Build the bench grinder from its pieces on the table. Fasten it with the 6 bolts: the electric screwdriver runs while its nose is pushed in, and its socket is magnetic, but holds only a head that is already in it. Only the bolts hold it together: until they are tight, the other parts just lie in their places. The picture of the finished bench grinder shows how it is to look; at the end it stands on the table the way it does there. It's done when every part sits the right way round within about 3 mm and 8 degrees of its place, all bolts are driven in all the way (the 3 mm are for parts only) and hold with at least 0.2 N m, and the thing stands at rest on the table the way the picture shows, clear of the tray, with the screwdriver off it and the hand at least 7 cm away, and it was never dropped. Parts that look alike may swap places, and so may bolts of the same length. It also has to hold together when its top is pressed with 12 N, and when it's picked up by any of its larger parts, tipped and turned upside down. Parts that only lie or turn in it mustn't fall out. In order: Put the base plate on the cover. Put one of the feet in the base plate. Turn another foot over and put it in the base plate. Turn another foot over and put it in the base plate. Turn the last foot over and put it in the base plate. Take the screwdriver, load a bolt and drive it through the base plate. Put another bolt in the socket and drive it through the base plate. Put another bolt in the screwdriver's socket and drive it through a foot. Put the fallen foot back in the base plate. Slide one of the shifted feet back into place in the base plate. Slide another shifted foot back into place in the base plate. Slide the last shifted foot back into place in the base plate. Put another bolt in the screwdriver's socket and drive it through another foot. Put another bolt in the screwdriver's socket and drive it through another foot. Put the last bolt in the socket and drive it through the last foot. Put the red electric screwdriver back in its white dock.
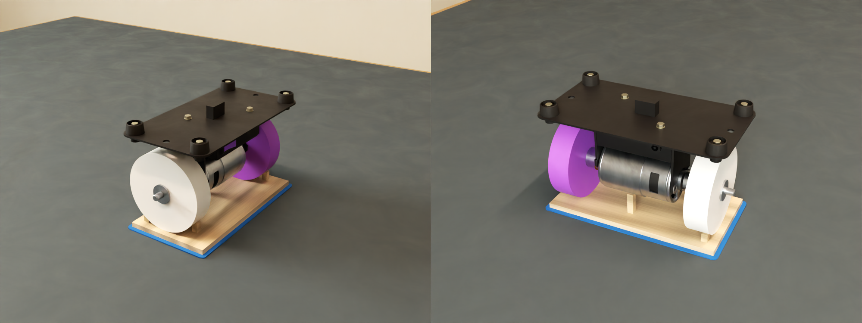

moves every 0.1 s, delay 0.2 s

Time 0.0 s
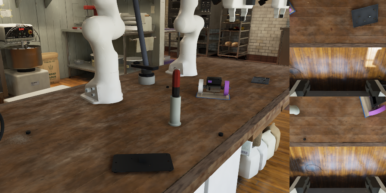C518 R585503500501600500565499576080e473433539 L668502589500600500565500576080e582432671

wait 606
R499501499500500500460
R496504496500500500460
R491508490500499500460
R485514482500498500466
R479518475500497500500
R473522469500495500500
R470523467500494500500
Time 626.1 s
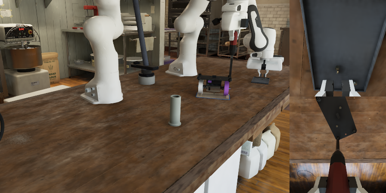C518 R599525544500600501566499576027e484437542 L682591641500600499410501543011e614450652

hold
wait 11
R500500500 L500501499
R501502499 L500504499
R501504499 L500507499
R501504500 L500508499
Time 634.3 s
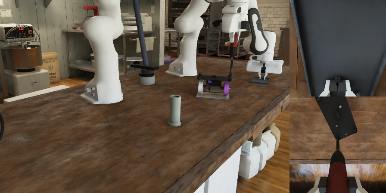C518 R599527544500600500566500576027e485437542 L682595641500600499410500543002e616453651

L497477497497501502500
R500501502 L491471494494502505500
R500501502 L483470488490502508500
L473473481488503510500
L468478477486504512500
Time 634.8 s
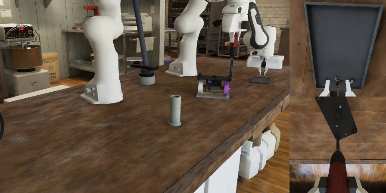C518 R599527544500600500566500575027e486437542 L681586639497600495410500544002e611447655

R499501500 L466482475484504513500
R499501498 L465487475483503513500
L466489475483503513500
R501501498 L466491475482504514500
L466492475481504514500
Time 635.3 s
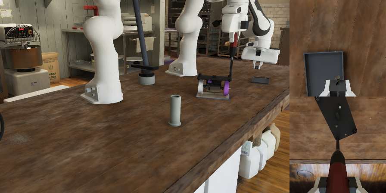C518 R599527544500600500565500576027e485437542 L664576628477593471414494550002e602439664

R502501500 L466493475481503513500
R501502501 L467493475481503513500
L466494474481503513500
R499501501 L466494474481503513500
R499501500 L465495474481502512500
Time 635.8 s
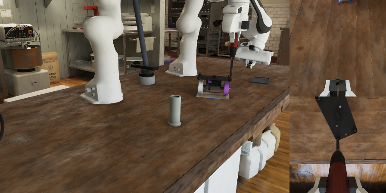C518 R599527544499600500566500575027e486438542 L646571614455571446419493558002e602439665

R500502500 L465495474481501512500
L466496473482501512500
L467496472483501511500
L468496470485501509500
L470497471487501508500
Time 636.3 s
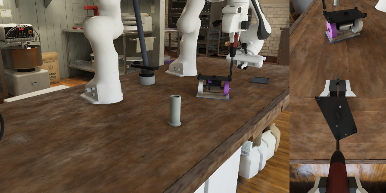C518 R599527544500600500566500576027e486437542 L628568600441540430423497563002e607442662

L476498475491501506500
L482499480494500504500
L488500485
L491501490
hold
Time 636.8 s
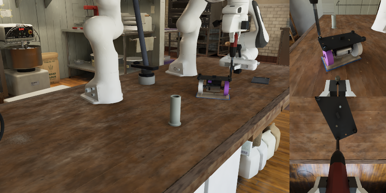C518 R599527544500600500566500576027e486437542 L614566587436518425424500565002e611447656

hold
L500500500
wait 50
R501501501
hold
hold
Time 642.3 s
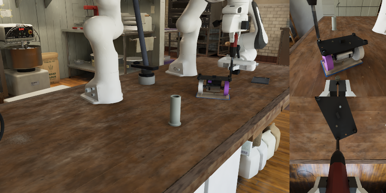C518 R599527544500600500566500576027e486437542 L612567584436517425424500565002e611447655

R500502501
hold
R499502500
hold
R500501499
